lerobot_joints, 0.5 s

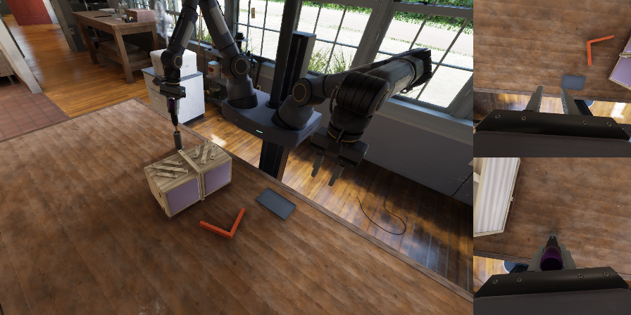R joints 18 15 5 122 -30 32 -6, 395 -293 225, 18 5 -98, 25 -97 0, 29. L joints 68 40 79 81 121 -92 -173, 452 439 343, 0 0 -100, 0 -100 0, 36. Torso joints 587. Base. Camera 899 502 725, -59 -47 -65, -65 76 5
{"right_j1.pos": 18.2, "right_j2.pos": 15.4, "right_j3.pos": 4.5, "right_j4.pos": 121.7, "right_j5.pos": -29.9, "right_j6.pos": 31.5, "right_j7.pos": -6.0, "right_grip.pos": 27, "left_j1.pos": 68.0, "left_j2.pos": 39.6, "left_j3.pos": 78.8, "left_j4.pos": 81.1, "left_j5.pos": 121.4, "left_j6.pos": -92.3, "left_j7.pos": -172.6, "left_grip.pos": 33, "t1.pos": 587.2, "forward.pos": 0.0, "left.pos": 0.0, "turn_left.pos": 0.0}

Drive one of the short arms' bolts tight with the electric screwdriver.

{"right_j1.pos": 17.1, "right_j2.pos": 10.6, "right_j3.pos": 6.8, "right_j4.pos": 119.1, "right_j5.pos": -25.8, "right_j6.pos": 39.2, "right_j7.pos": -8.0, "right_grip.pos": 18, "left_j1.pos": 68.0, "left_j2.pos": 39.6, "left_j3.pos": 78.8, "left_j4.pos": 81.1, "left_j5.pos": 121.4, "left_j6.pos": -92.2, "left_j7.pos": -172.6, "left_grip.pos": 33, "t1.pos": 587.4, "forward.pos": 0.0, "left.pos": 0.1, "turn_left.pos": 0.0}
